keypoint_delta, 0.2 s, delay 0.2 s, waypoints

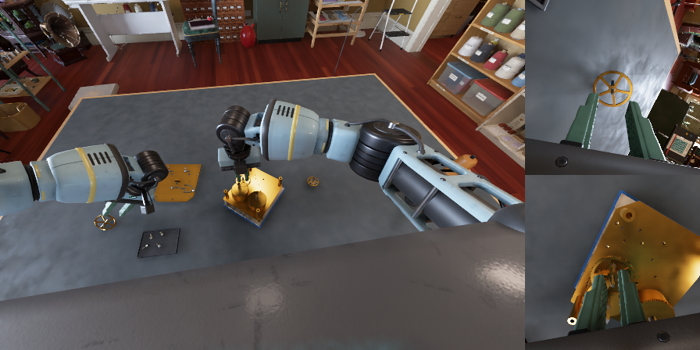R -63 499 342, 1 100 0, 99 -1 15, 14. L -451 534 238, -71 62 -35, -54 -79 -29, 31. Camera 592, 0 82 57, 100 0 0

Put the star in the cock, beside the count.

R500469500501499501501499501 L500500500
